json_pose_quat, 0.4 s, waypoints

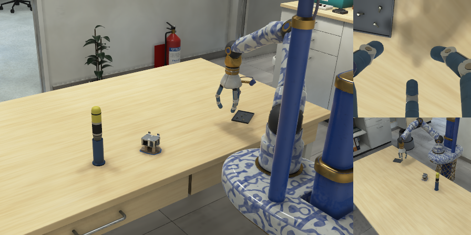R 511 -197 92, -1 0 -100, -19 98 0, 65, tips 0 -50 151, 31 18 151, -31 18 151. Base. Camera -750 1091 884, 71 -56 -43, -61 -79 3
{"arm": {"position": [0.511, -0.197, 0.092], "rotation": [0.004, 0.094, -0.996, -0.001], "gripper": 0.065, "thumb": [0.000, -0.050, 0.151], "index": [0.031, 0.018, 0.151], "middle": [-0.031, 0.018, 0.151]}, "base": [0.000, 0.000, 0.000]}

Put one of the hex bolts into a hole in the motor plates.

{"arm": {"position": [0.520, -0.268, 0.083], "rotation": [0.003, -0.049, -0.999, 0.001], "gripper": 0.003, "thumb": [0.000, -0.016, 0.138], "index": [0.006, 0.004, 0.131], "middle": [-0.006, 0.003, 0.132]}}
